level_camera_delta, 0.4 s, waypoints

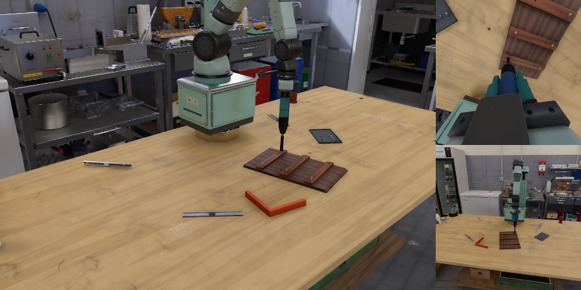R 238 471 1397, 0 100 0, -15 0 -99, 36. Camera 647, 0 40 92, 100 0 0

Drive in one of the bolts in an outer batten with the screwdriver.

R499503500500500500490
